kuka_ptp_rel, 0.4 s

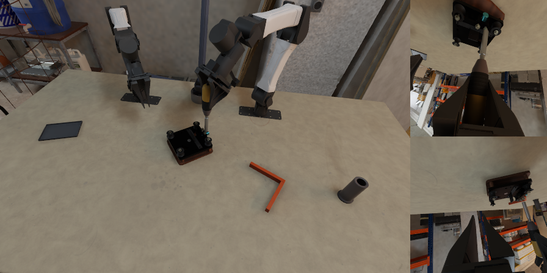R joints 32 -45 142 33 87 -3, 263 -166 133, 63 45 -63, -59 81 0, 16. L joints 42 -19 110 43 90 0, 303 83 207, 54 -48 -70, 66 75 0, 34. Camera 841 160 618, -68 -11 -73, -17 99 1

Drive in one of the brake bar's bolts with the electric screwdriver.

L: PTP_REL {A1 0.00, A2 -0.20, A3 0.33, A4 -1.09, A5 0.00, A6 0.03}
L: GRIP(24.1)
